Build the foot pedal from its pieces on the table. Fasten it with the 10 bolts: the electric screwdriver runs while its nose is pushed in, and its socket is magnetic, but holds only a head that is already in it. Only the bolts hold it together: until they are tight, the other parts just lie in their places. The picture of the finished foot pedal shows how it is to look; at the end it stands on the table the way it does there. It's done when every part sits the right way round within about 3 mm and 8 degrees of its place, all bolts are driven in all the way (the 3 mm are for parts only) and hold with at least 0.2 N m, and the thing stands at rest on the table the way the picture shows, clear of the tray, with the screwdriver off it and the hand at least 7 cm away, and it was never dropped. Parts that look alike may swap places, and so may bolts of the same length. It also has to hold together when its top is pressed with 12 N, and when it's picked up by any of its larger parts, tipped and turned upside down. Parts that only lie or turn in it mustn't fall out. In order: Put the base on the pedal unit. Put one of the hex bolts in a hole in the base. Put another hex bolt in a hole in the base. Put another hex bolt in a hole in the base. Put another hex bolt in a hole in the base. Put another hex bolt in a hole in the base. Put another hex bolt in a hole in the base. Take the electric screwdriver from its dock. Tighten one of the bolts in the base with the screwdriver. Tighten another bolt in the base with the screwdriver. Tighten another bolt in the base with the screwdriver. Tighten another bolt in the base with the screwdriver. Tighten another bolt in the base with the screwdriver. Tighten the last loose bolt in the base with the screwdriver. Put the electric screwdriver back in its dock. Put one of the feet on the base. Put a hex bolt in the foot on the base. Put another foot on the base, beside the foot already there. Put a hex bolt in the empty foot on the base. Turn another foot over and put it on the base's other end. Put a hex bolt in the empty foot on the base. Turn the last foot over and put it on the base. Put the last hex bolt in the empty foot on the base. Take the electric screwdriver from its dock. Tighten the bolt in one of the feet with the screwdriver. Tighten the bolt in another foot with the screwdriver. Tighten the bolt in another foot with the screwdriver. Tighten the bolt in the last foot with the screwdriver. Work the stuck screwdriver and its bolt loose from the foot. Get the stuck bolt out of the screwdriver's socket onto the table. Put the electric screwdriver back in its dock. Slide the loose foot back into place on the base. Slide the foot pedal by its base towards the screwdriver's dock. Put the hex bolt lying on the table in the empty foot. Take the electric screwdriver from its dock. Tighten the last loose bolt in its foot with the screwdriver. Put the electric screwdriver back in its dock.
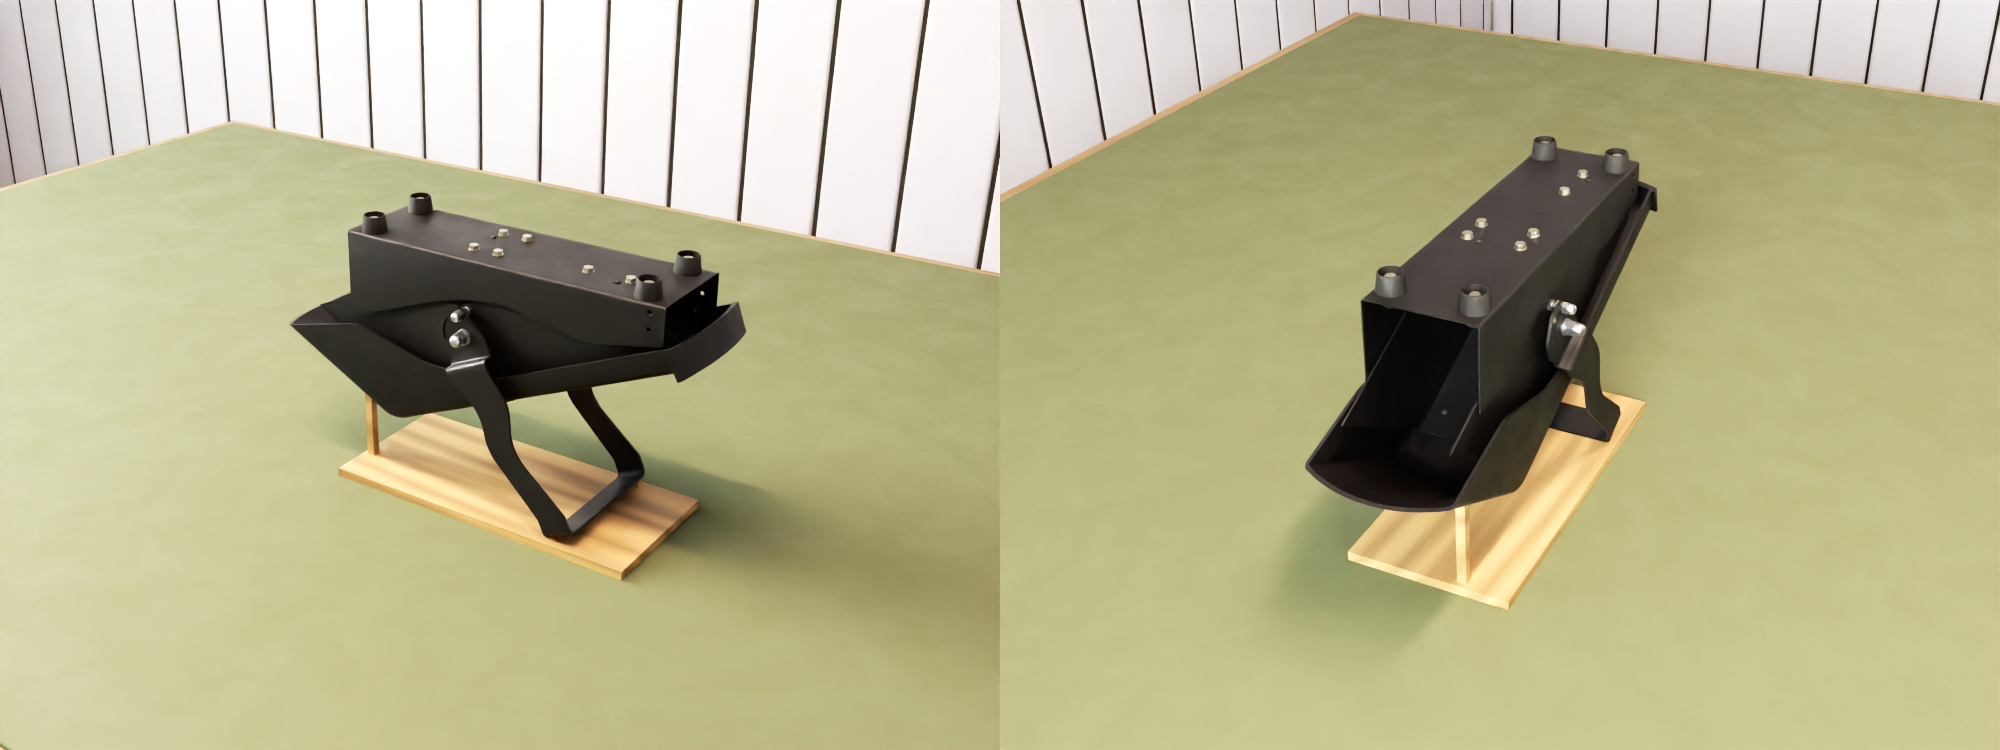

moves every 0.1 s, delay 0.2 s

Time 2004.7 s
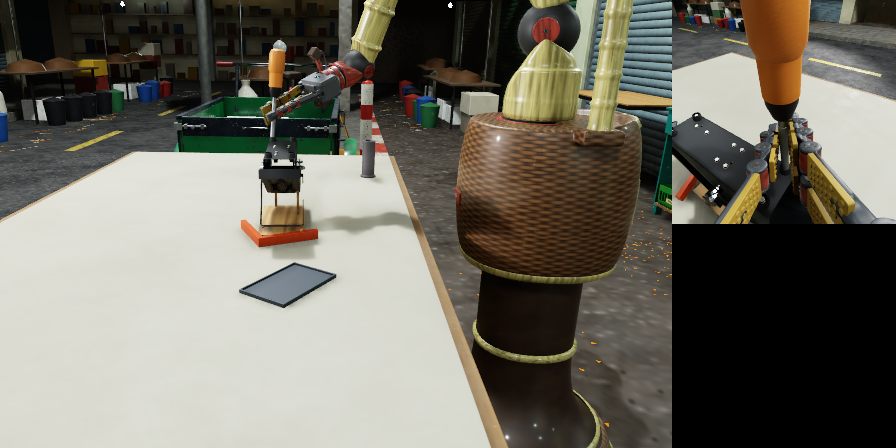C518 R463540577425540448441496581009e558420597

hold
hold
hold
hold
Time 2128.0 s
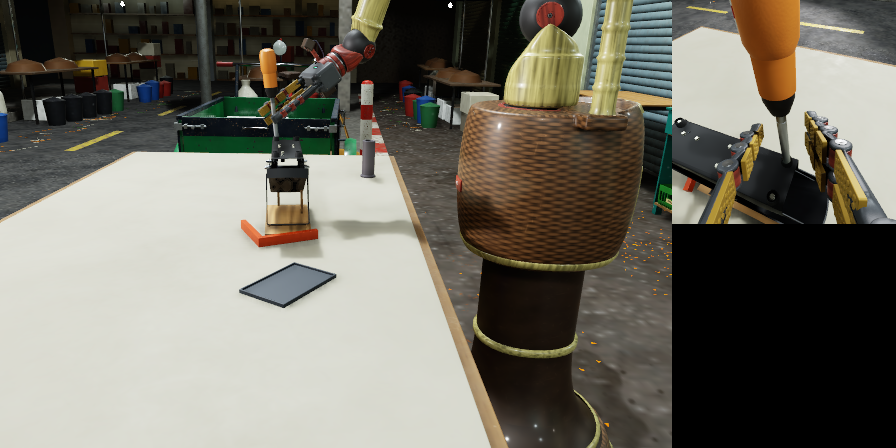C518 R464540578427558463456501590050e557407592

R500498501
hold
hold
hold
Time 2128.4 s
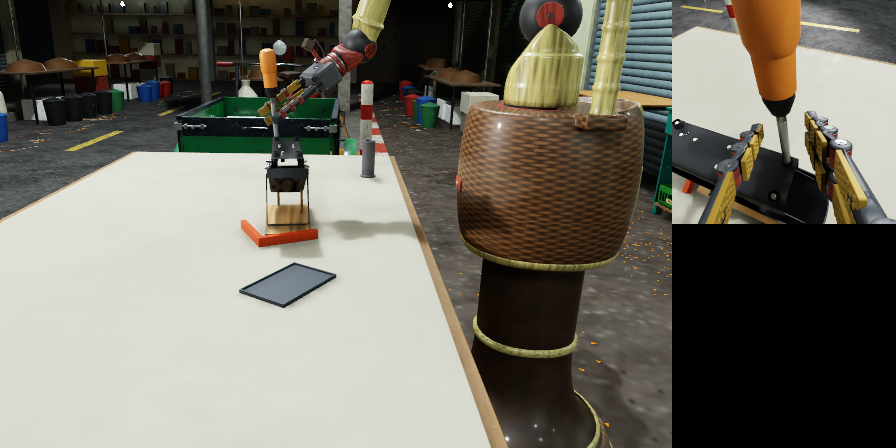C518 R464540579427558464456501590050e557406591

hold
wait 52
R502498500500501500520
R504496502
R508494503
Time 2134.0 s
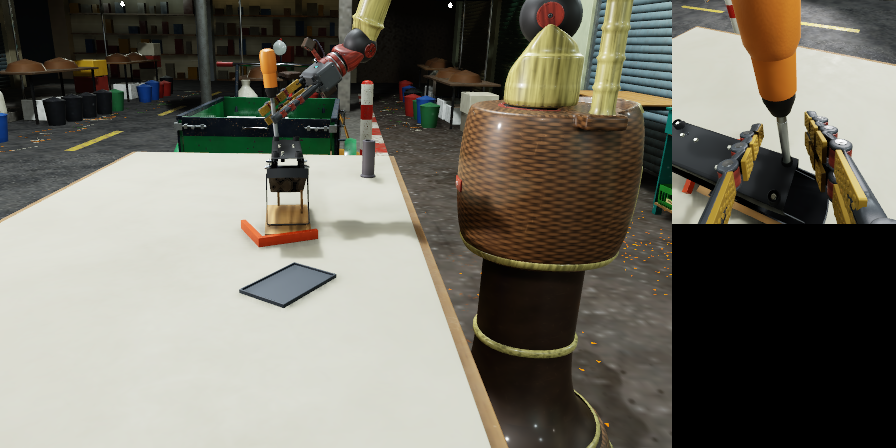C518 R464540579427558464456501590050e557406591

R512492506
R515490508
R516487509
R517484509501499499500
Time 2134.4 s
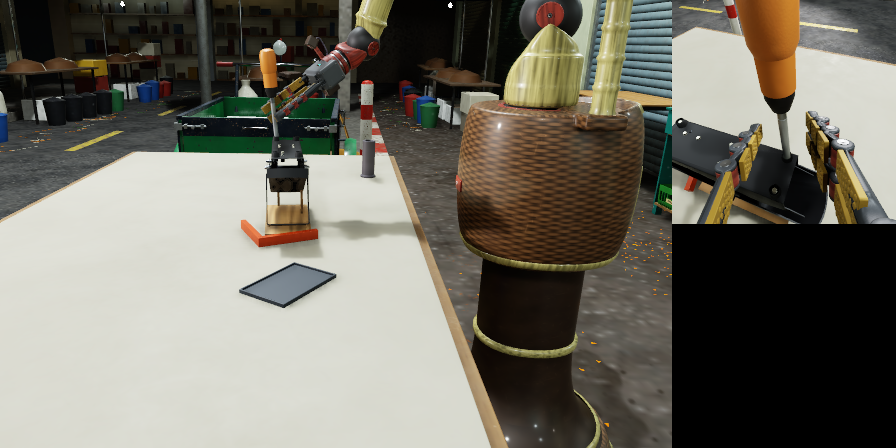C518 R466539580427558464457501590057e559405591

R517480509502499497500
R515475508503499494510
R513468506505499491500
R512463505507498488500
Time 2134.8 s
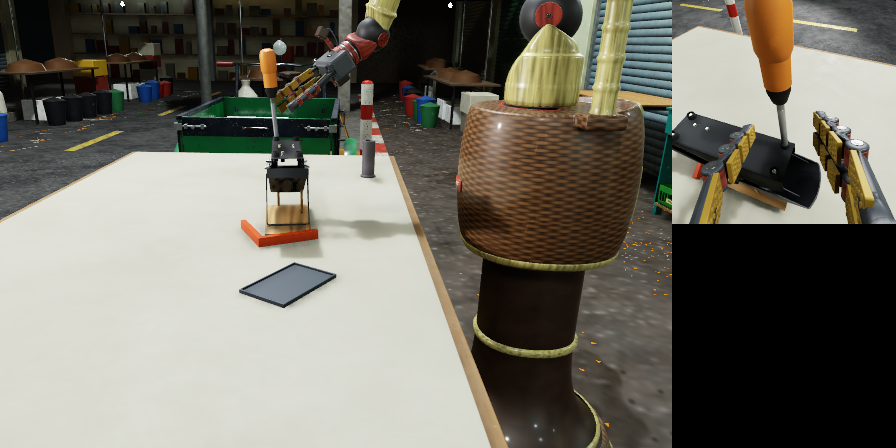C518 R472533584428560465456500590070e566399592

R510459504508498486500
R508459503508498485500
R504461502509497485500
R501465501509497485516
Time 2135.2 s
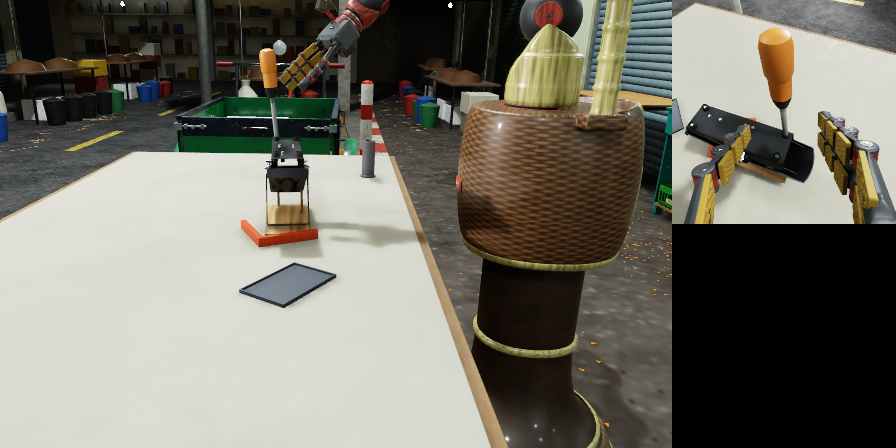C518 R478520586438572469455500589079e578387586

R497469499509496484500
R493471497510495484500
R490472495511494483500
R487472493513494481500
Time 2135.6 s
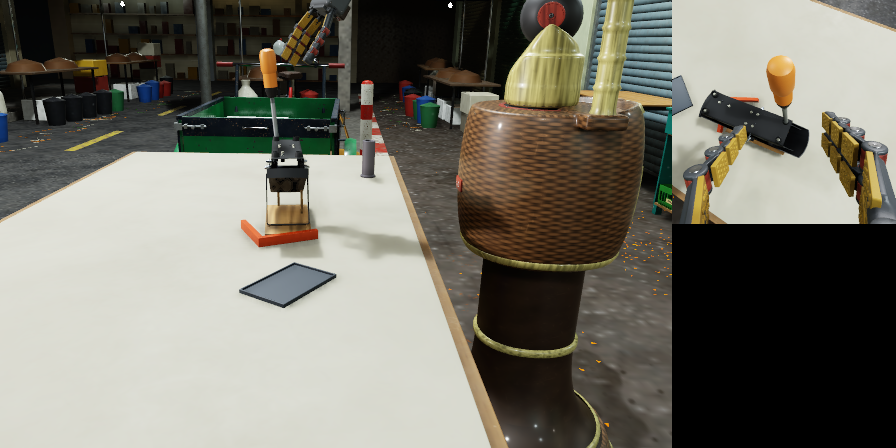C518 R478506586456586476451499587094e585378580

R485472492514493479500
R482478491514493481500
R482487490512493484500
R483498490509494488500
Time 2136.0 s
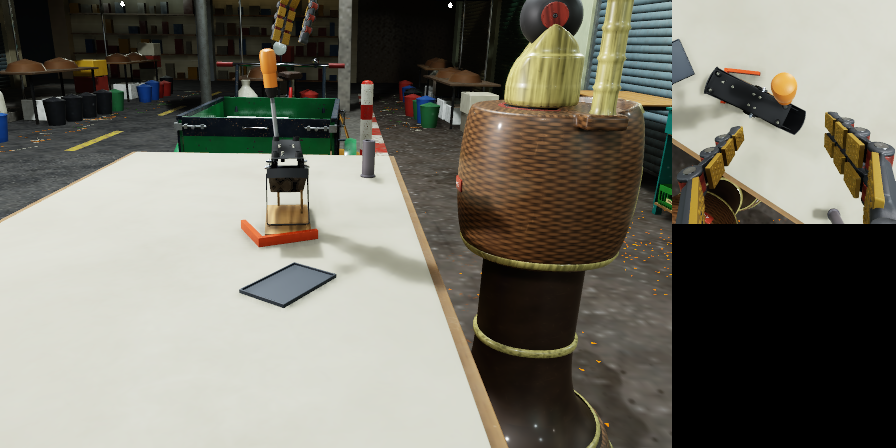C518 R474496584480597489444498583096e579379576

R485506491506495492500
R490512494504496496500
R495515497502497498500
R499516500
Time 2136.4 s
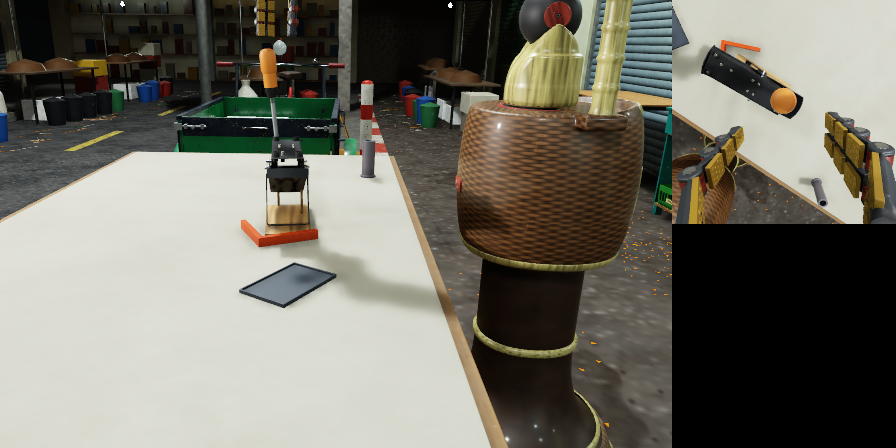C518 R467494581499600501437498578096e565384574

R500517501
R501517501
R501516500
R501513500
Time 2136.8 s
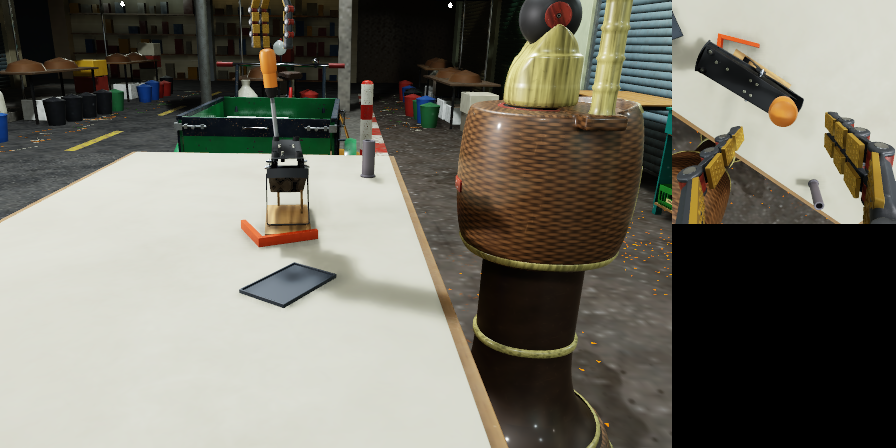C518 R465501580501600503435498576096e560387573

R501509500
hold
R501500501
hold
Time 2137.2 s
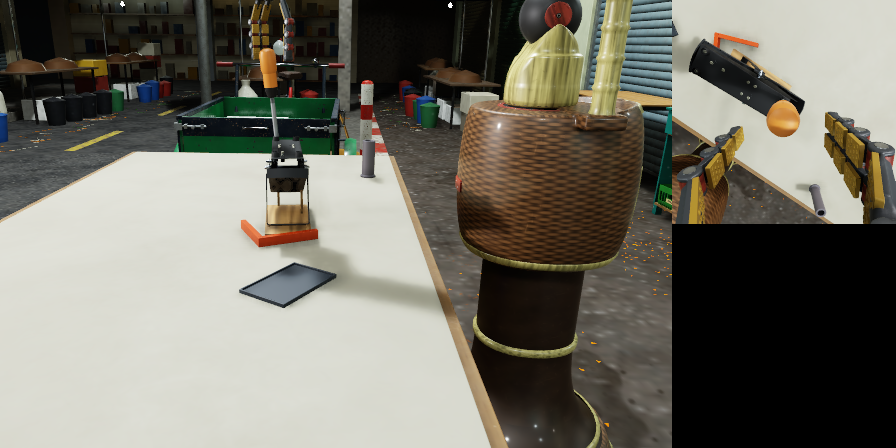C518 R465507579501600503435498576096e558389573

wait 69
R501498501500500500460
R500498499500500500460
R499499497500500500460
R498499496
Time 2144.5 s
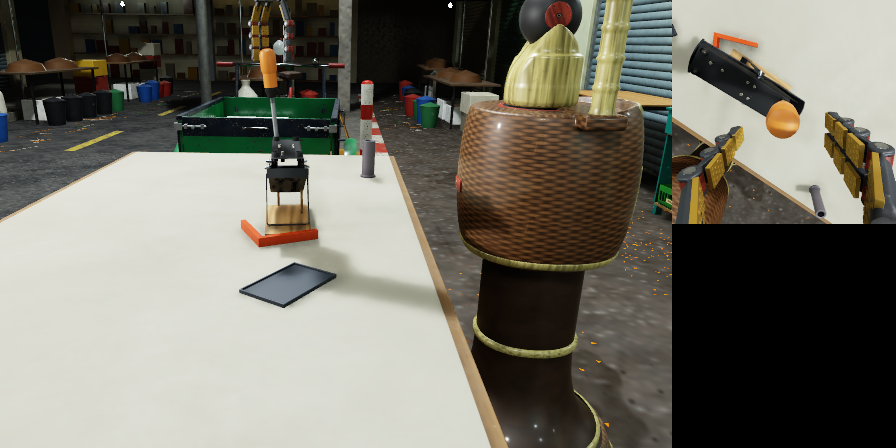C518 R465508580501600503435498576096e558389573

R498499495500499500462
R498498496
R498498496
R499498498
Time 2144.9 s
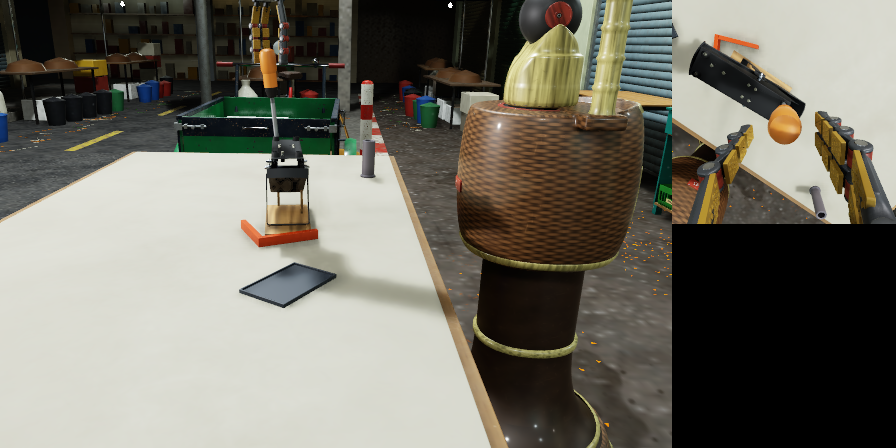C518 R464508578501600503435498576070e557389573

hold
hold
hold
hold
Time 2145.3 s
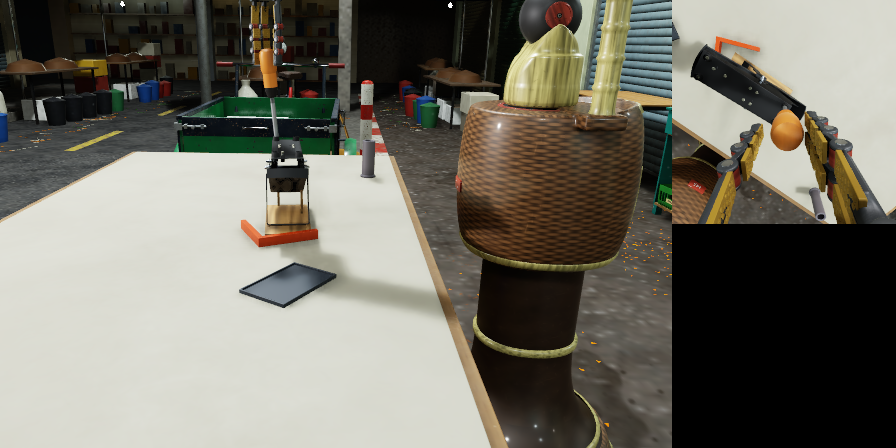C518 R463508577501600503434498575051e556390572

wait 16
R502499500500497500500
R504499498500491500500
R506498497500485500500
R505497498499483500500
R504497499499483500500
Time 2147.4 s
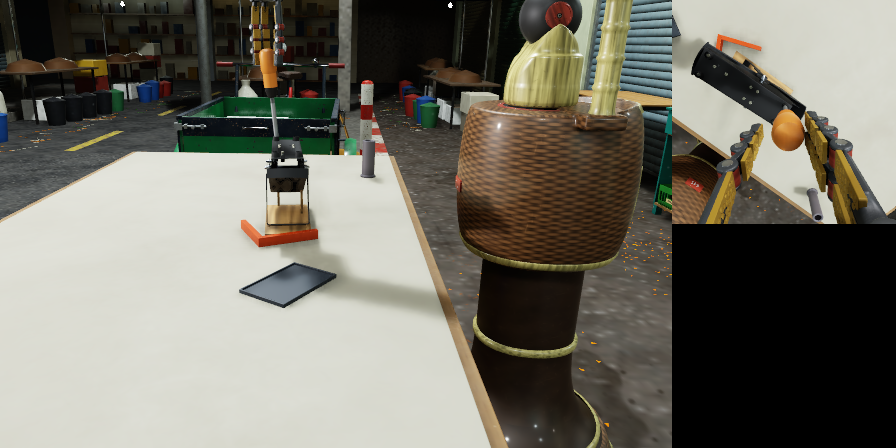C518 R463508576501600504431498572050e557389572

R503498499500483500500
R503498499500486500500
hold
hold
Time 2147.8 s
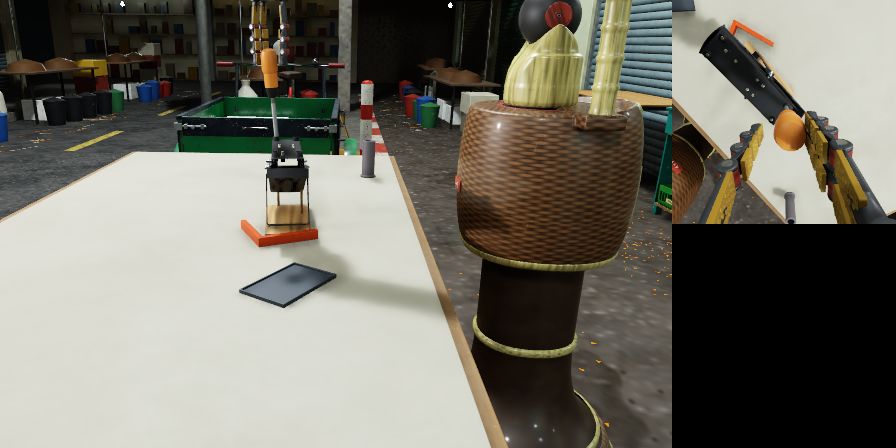C518 R465508576500600503416498554051e558389572

R502499501
R502499501500500500500
hold
hold
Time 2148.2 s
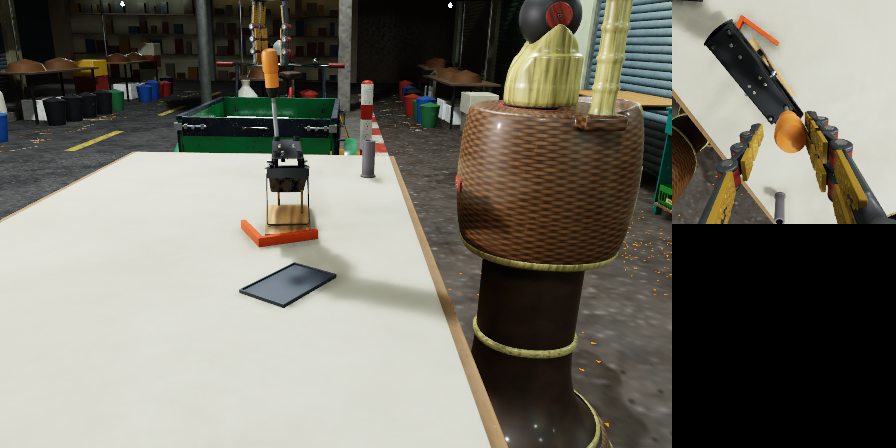C518 R465508576500600503413499548051e558389572

hold
hold
hold
hold
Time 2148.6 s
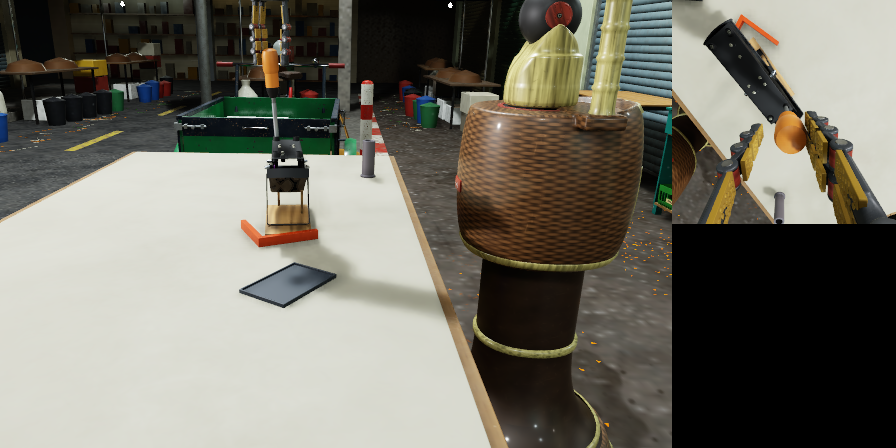C518 R465508576500600503412498548051e558389572

hold
hold
hold
hold
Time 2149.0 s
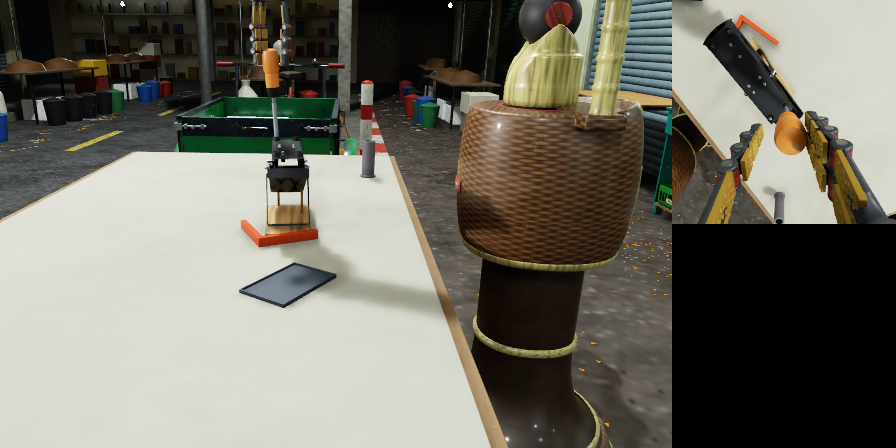C518 R465508576500600503412498548051e558389572

hold
hold
hold
hold
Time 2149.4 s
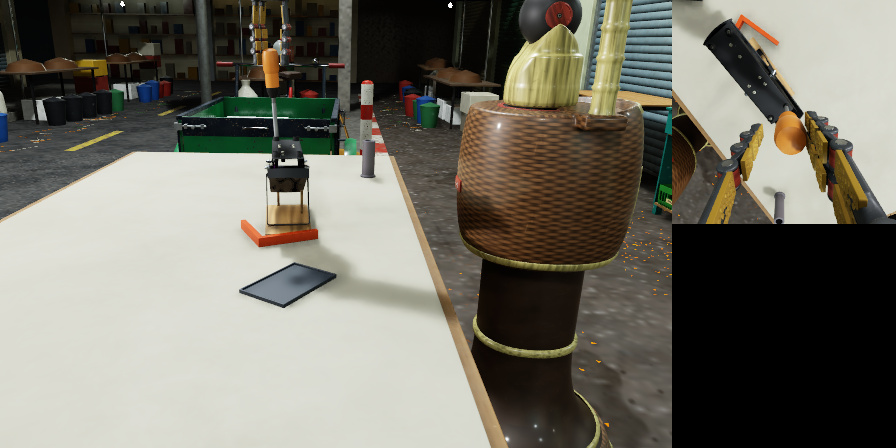C518 R465508576500600503412498548051e558389572

R502498501500496500500
R503498500500490500500
R504499500500485500500
R504498500500483499500
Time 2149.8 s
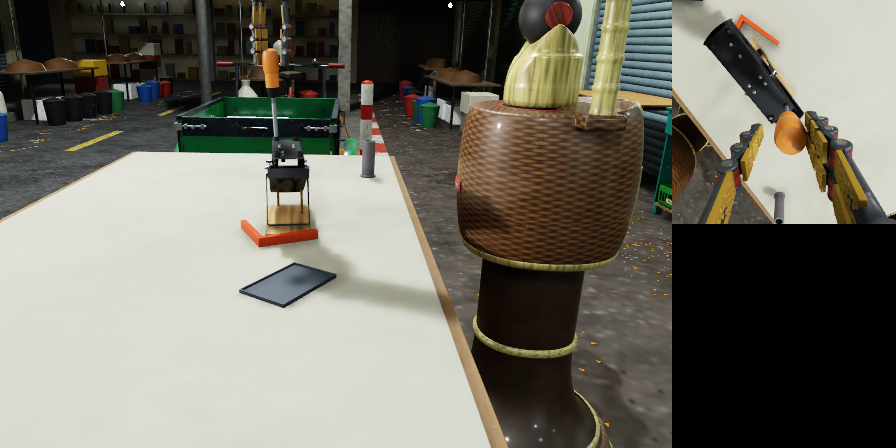C518 R465508576500600503412498547051e558389572

R504498501500483500500
R504499502500483500500
R504499502500487500500
hold
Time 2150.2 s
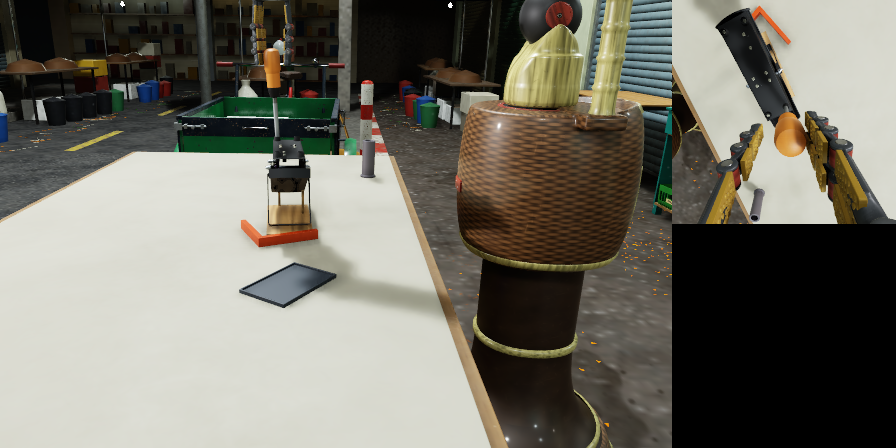C518 R466508576500600503404499526050e558388572

hold
hold
hold
hold
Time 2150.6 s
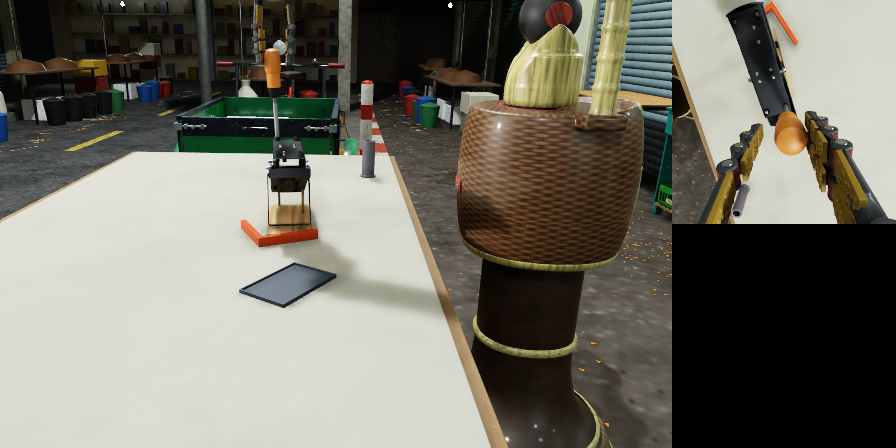C518 R467508576499600503401499515051e559388572

hold
hold
hold
hold
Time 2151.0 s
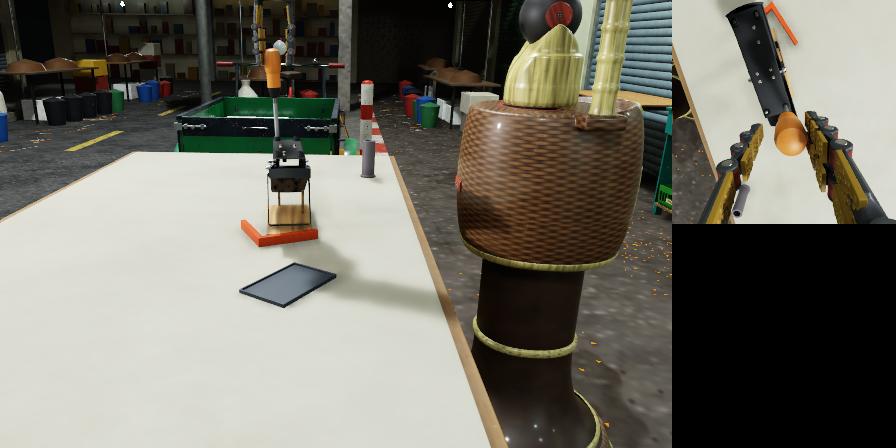C518 R467508576499600503401499515051e559388572

R501498501
hold
hold
hold
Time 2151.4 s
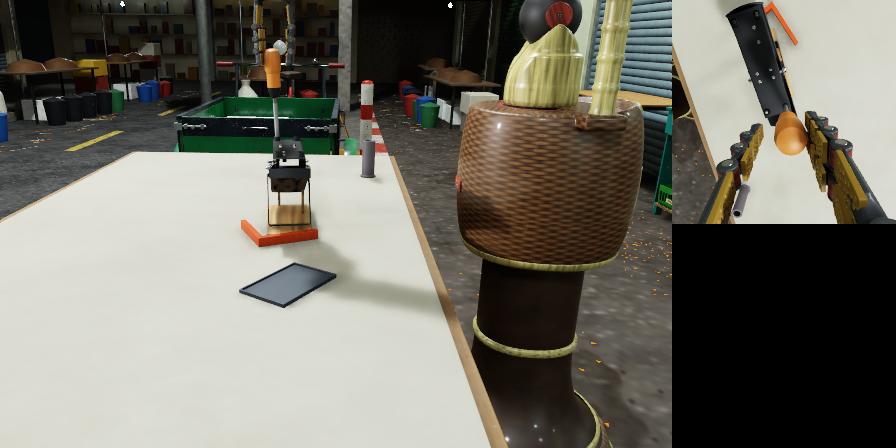C518 R467508576500600503401499515051e559388572

hold
hold
hold
hold
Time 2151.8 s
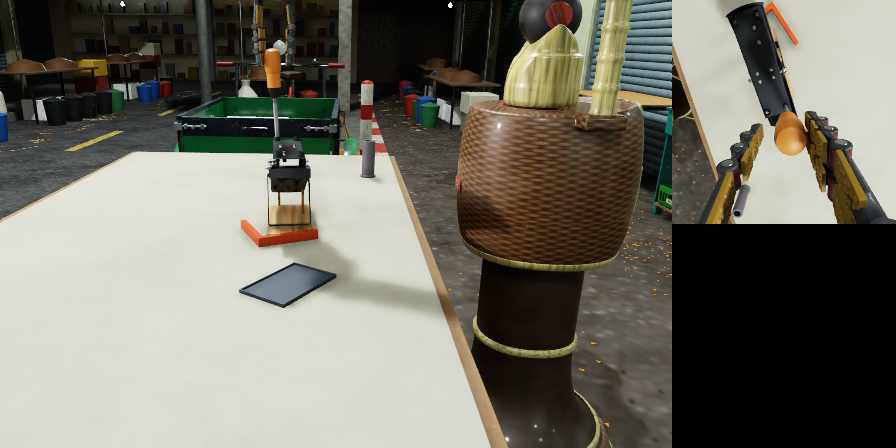C518 R467508576500600503401499515051e559388572

hold
R503498501500495500500
R505499501500489500500
R506499502500485500500
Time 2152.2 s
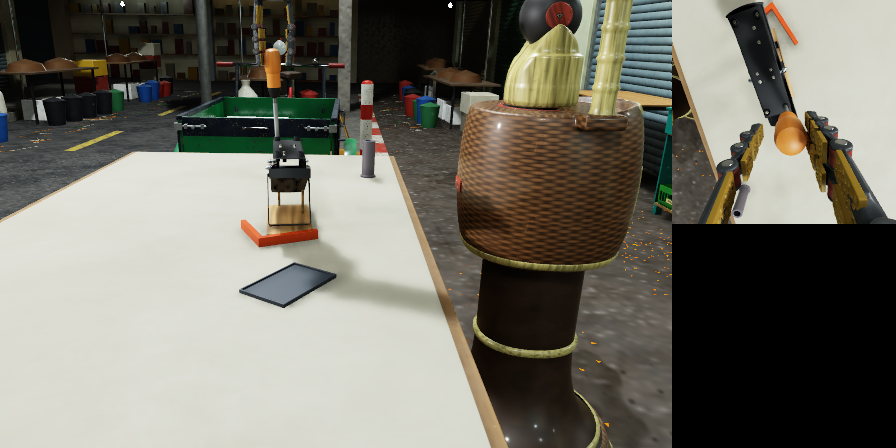C518 R467508576500600503401499515051e559388572

R505499502499484500500
R504499502499483500500
R503499502500483500500
R503499502500488500500
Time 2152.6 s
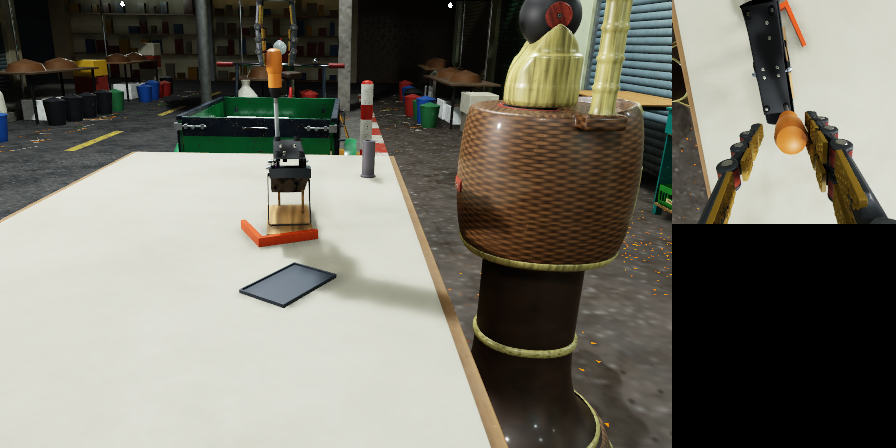C518 R468508577499600503400499497051e560388572

hold
hold
R502499501500500499500
hold
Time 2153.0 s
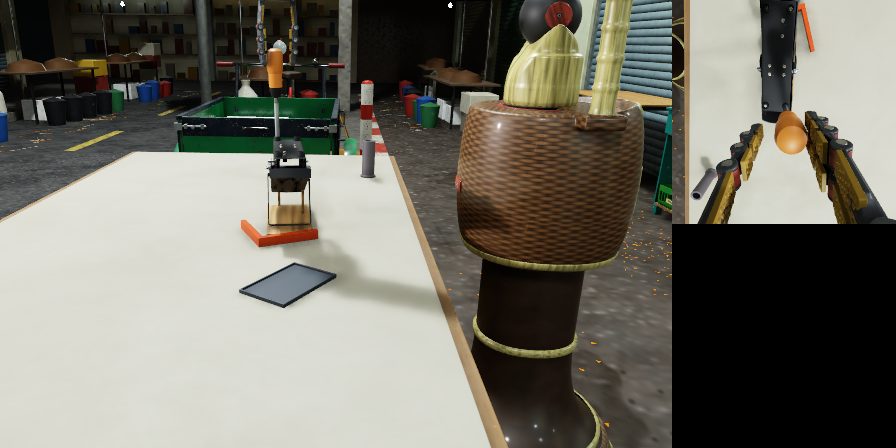C518 R469508578498600503402498481051e560387572

hold
R502499501500500500500
R502498501
hold
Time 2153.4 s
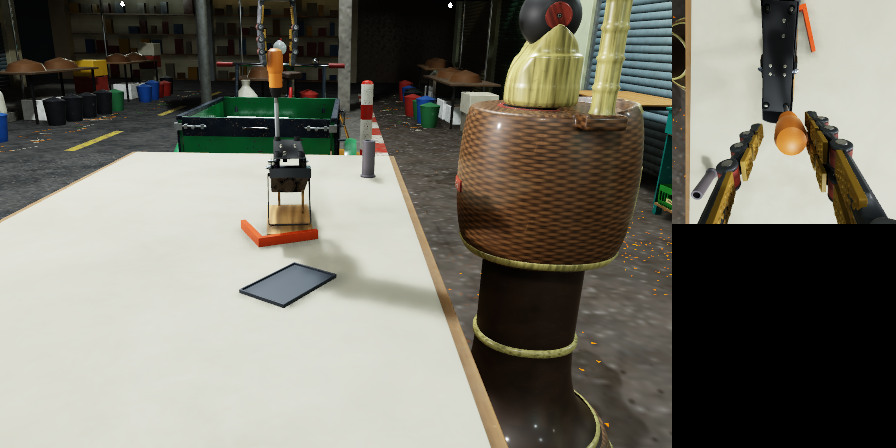C518 R469508578499600503402499481051e560388572

hold
hold
hold
hold
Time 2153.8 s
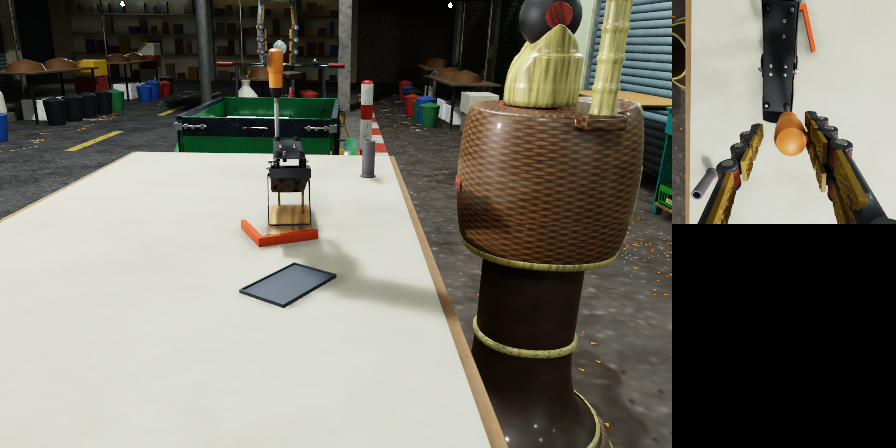C518 R469508578498600503402499481051e560387572

hold
hold
hold
hold
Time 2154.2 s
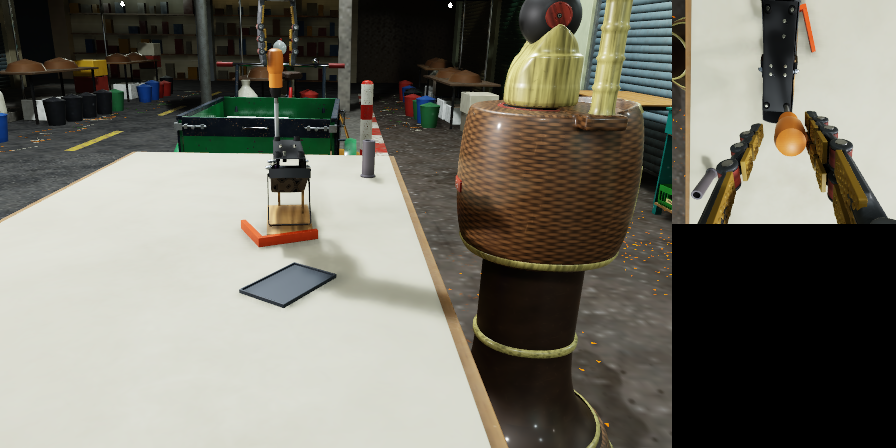C518 R469508578498600503402499481051e560387572

hold
hold
R502499501
hold
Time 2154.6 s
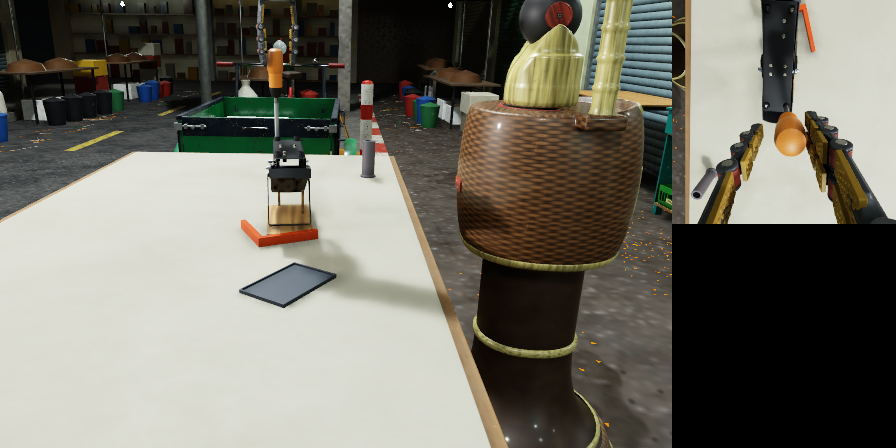C518 R469508578498600503402499481051e560387572

R502499501500497500500
R503499502500490500500
R504499503500485500500
R504499503500484500500
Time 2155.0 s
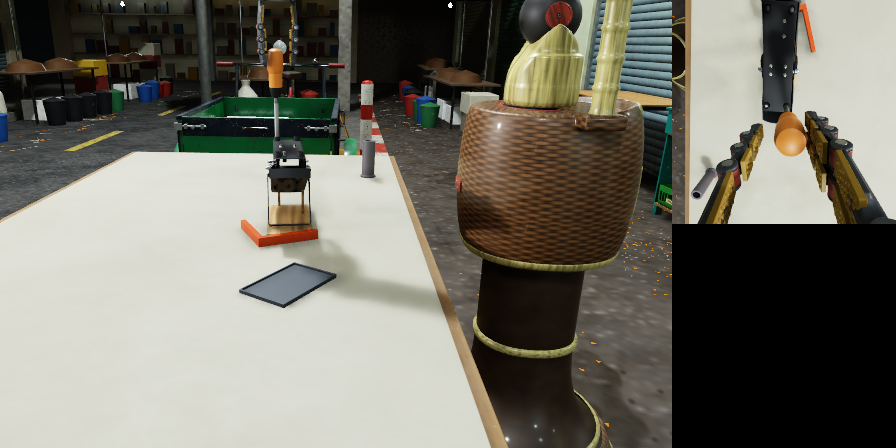C518 R469508578498600503402499479051e560387572

R503498503500484500500
R503498503500483500500
R503498503500486500500
hold
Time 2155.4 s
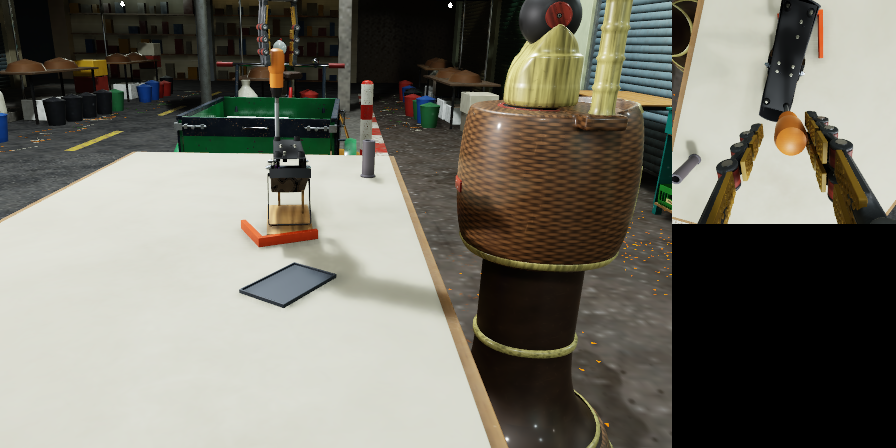C518 R470508579498600502409499459051e561387572

hold
hold
hold
R501499501
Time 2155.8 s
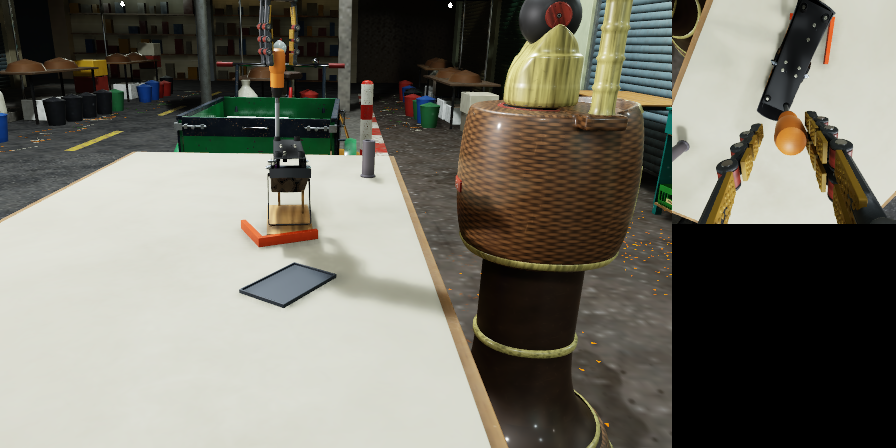C518 R470508579497600502415499448051e561387572

hold
hold
hold
hold
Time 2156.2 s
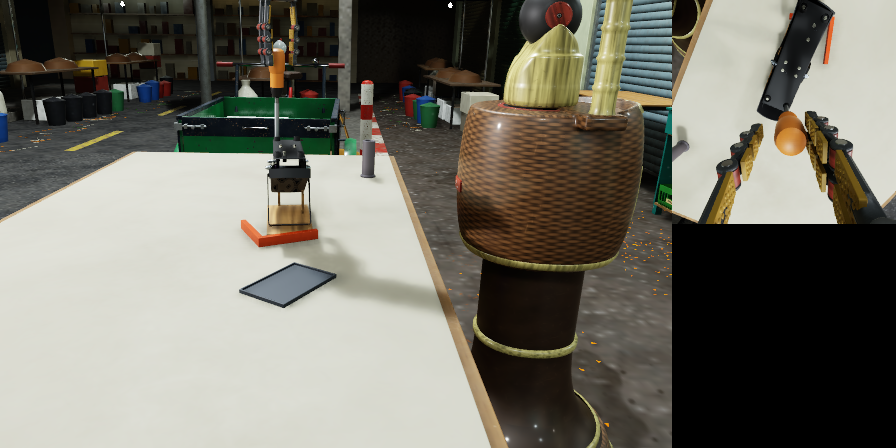C518 R470508579497600502414499448051e561387572

hold
hold
hold
hold
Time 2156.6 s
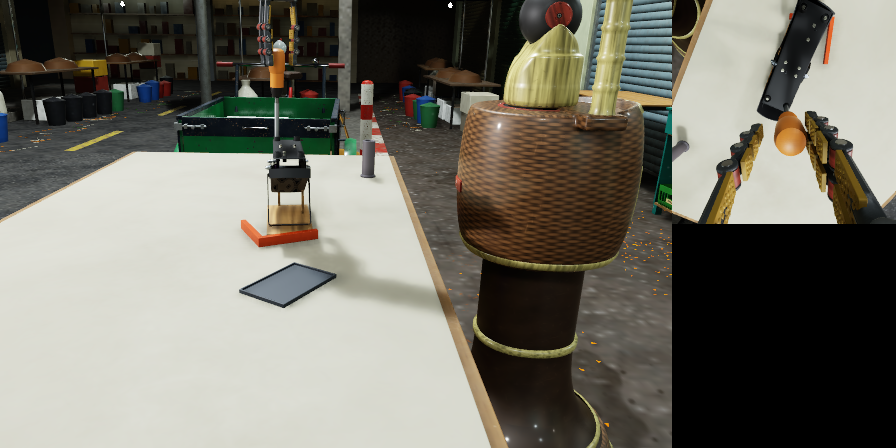C518 R470508579497600502414499448051e561387572

hold
hold
hold
hold
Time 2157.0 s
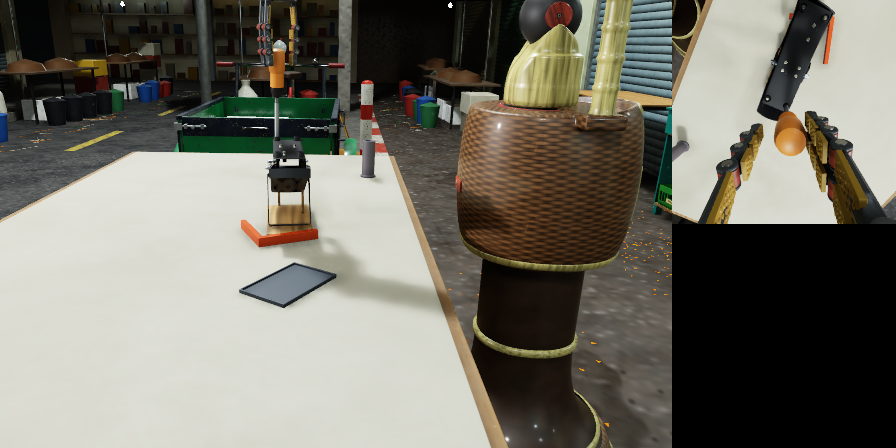C518 R470508579497600502414499448051e561387572

hold
hold
R502498501500498500500
R502498502500493500500
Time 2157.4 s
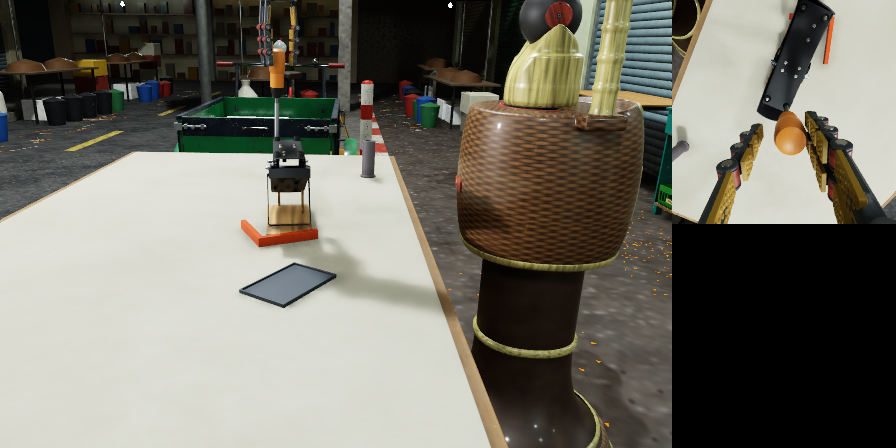C518 R470508579497600502414499448051e561387572

R503498503500487500500
R503498503500484500500
R503498503500483500500
R502498503500483500500
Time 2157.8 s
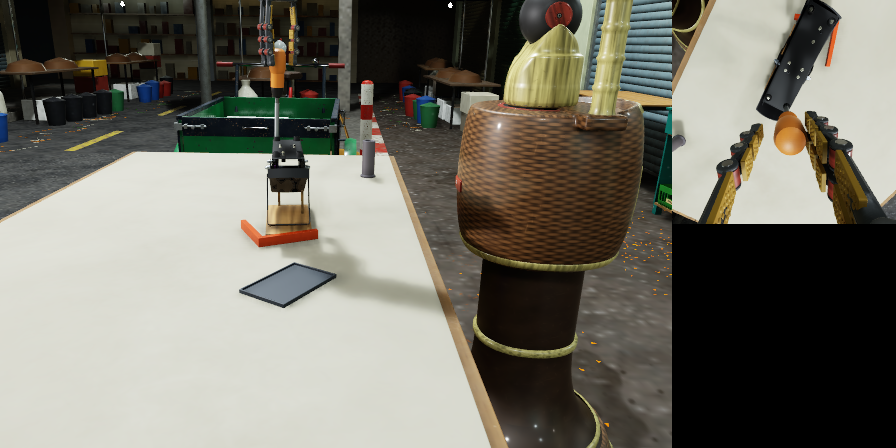C518 R470508580497600502419499441051e561387572

R502498504500485500500
R502498503500491500500
hold
hold
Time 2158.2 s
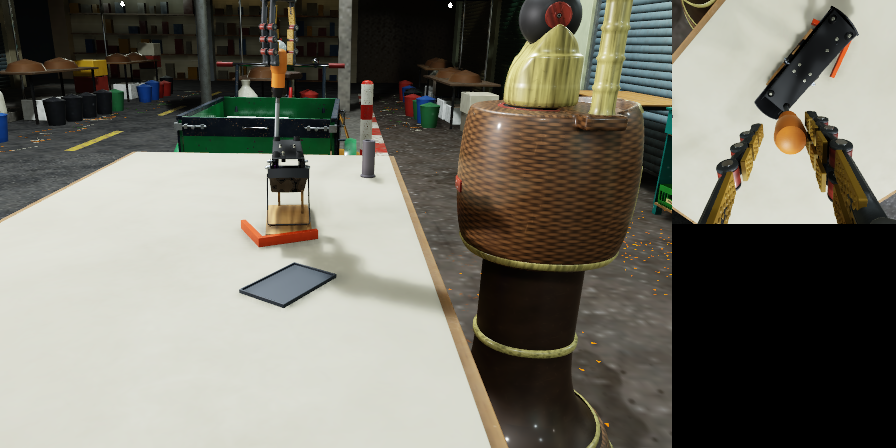C518 R470508581497600501435499424051e562387573

hold
hold
hold
hold
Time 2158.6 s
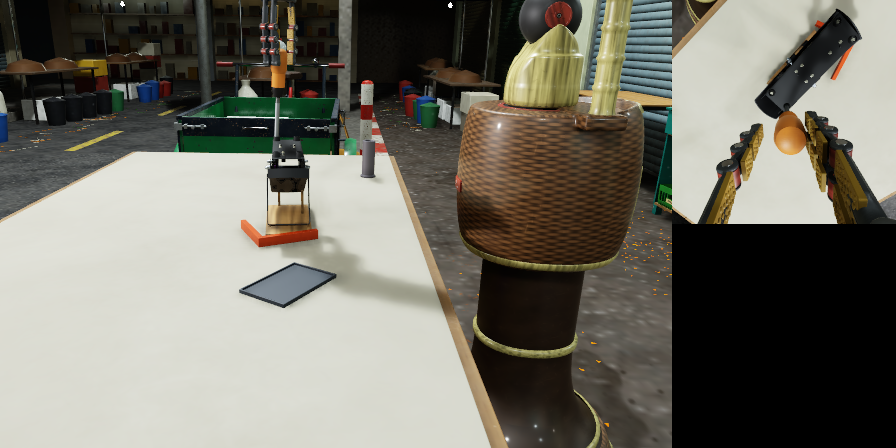C518 R470508581497600501437499422051e562387573

hold
hold
hold
hold
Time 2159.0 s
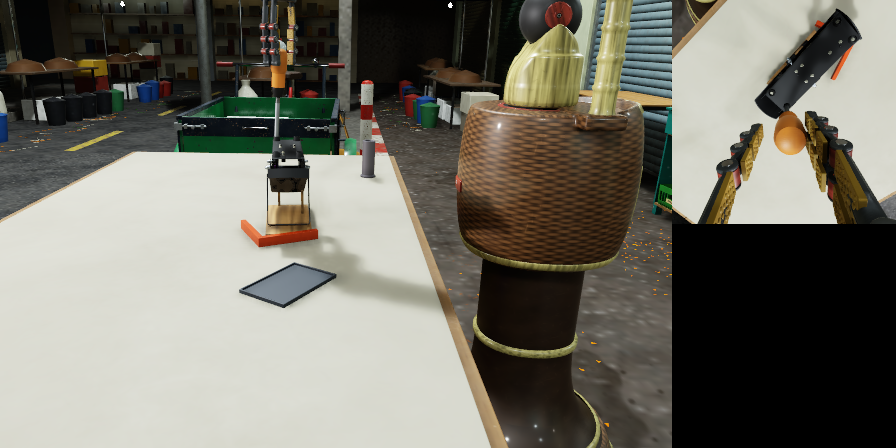C518 R470508581497600501437499422051e562387573

hold
hold
hold
hold
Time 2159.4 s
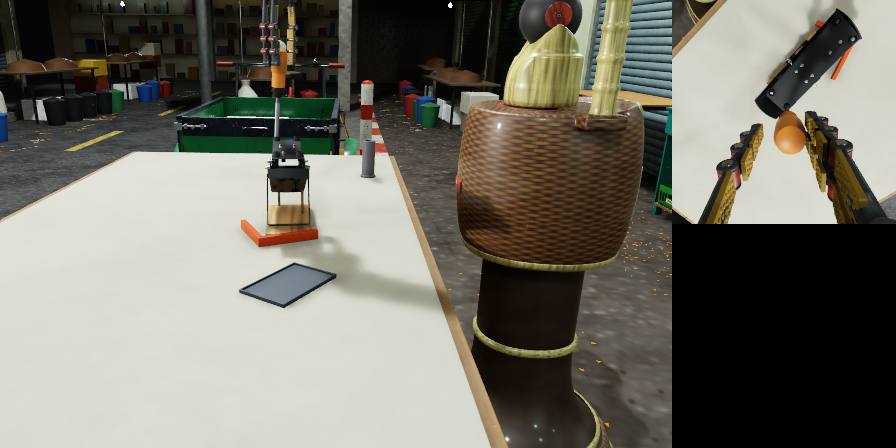C518 R470508581497600501437499422051e562387573

hold
hold
hold
R501499502500496500500
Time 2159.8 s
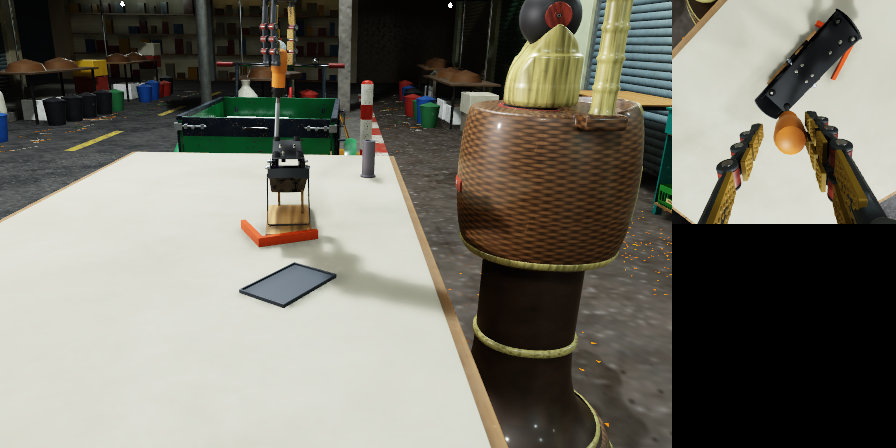C518 R470508581497600501437499422051e562387573

R502499503500490500500
R502499504500485500500
R502499504500483500500
R502498504500483500500
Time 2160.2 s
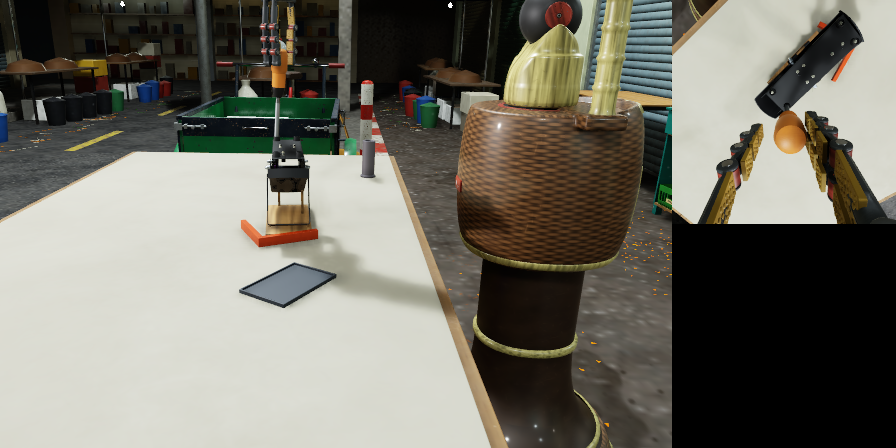C518 R470508582497600501442499419051e562387573

R501498503500483500500
R501498503500487500500
hold
hold
